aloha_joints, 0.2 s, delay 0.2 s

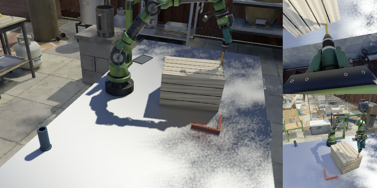R joints -19 28 -2 55 -31 86 -8, 544 151 338, 42 1 -91, -1 100 1, 39. Camera 542 -1176 745, -28 81 -51, 94 34 3
[-0.334, 0.497, -0.035, 0.967, -0.538, 1.503, -0.132, 0.41]

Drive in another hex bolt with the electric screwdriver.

[-0.337, 0.518, -0.043, 0.875, -0.568, 1.600, -0.180, 0.00]
